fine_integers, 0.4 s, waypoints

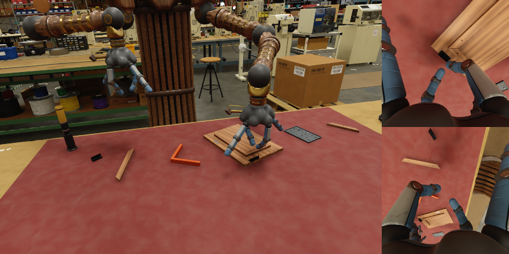R 568 -232 296, 0 0 -100, -70 71 0, 38, tips 0 -29 179, 146 0 158, -1 29 179, -146 0 158. L 829 268 93, -4 4 -100, -93 -37 2, 10, tips 0 15 179, 146 0 158, 0 -15 179, -146 0 158. Base. Camera 1596 -105 589, -89 13 -44, 17 98 -5
56769,-23247,29623,-11905,29060,9,3820,0,-2882,17904,14595,-7,15764,-53,2898,17888,-14605,-7,15758,82928,26805,9300,-25830,17617,829,975,0,1458,17891,14605,13,15754,-9,-1477,17865,-14569,12,15769,0,0,0

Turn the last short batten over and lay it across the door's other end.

56798,-23251,29606,-11904,29057,13,3849,0,-2896,17909,14616,-8,15745,-5,2973,17965,-14559,-7,15761,83106,26812,11710,-25978,17706,41,974,0,1387,17896,14523,13,15750,-8,-1434,17886,-14664,12,15751,0,69,2
